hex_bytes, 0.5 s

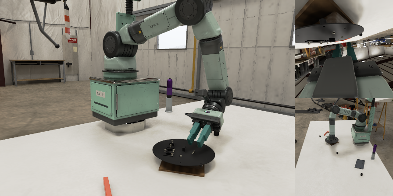R 155 254 632, -53 53 -67, 78 0 -62, 22. Camera 1091, 0 19 98, 100 -2 0

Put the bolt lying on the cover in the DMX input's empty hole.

84480082B800800800E40
